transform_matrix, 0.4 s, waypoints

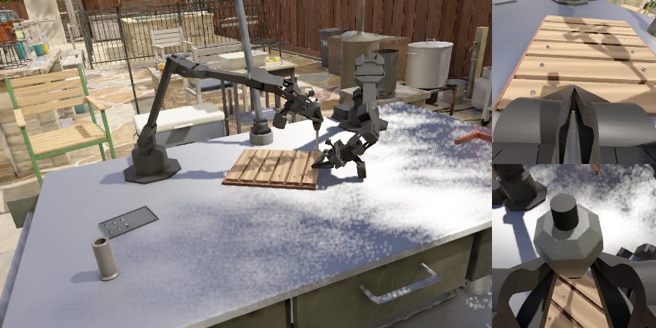R 288 102 158, 0 71 -70, 100 1 1, 31. L 393 29 36, -50 -65 -57, -79 61 1, 0. Camera 1384 -551 574, -86 29 -41, 35 93 -8
right matrix: -0.012 1.000 -0.004 0.288 0.700 0.011 0.714 0.102 0.714 0.006 -0.701 0.158; gripper: 0.031
left matrix: -0.342 -0.793 -0.504 0.393 -0.457 0.609 -0.649 0.029 0.821 0.008 -0.571 0.036; gripper: 0.000

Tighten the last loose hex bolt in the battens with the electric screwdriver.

right matrix: -0.013 1.000 -0.003 0.287 0.700 0.011 0.714 0.100 0.714 0.007 -0.700 0.152; gripper: 0.027
left matrix: -0.347 -0.797 -0.494 0.392 -0.458 0.604 -0.653 0.029 0.819 0.000 -0.574 0.036
